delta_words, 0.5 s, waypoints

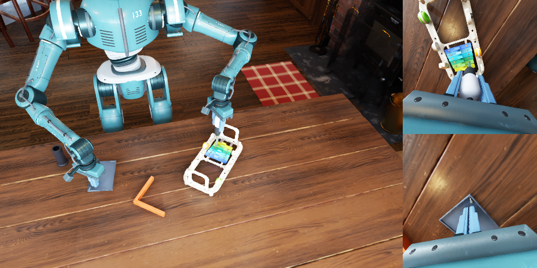R -399 1059 733, 0 100 0, -92 0 39, 2. L 90 913 926, 0 100 0, -55 0 84, 34. Base. Camera 1074, 2 72 69, 100 -2 0

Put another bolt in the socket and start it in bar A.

R left 1 up 12 tipaway 0 close 2 L down 6 tipaway 0 close 34 B500500500
